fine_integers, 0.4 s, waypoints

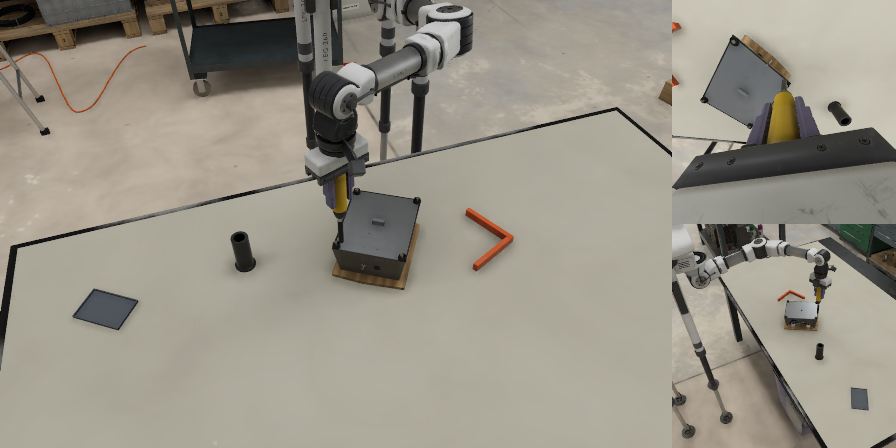R 792 -320 245, 0 1 -100, 34 -94 0, 30. Base. Camera 1526 -526 954, -67 18 -72, 30 95 -4
79153,-31992,24492,-30879,-5458,-81,3022,0,0,0

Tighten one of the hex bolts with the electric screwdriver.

77947,-32567,24581,-30881,-5464,-84,2023,0,-10,0
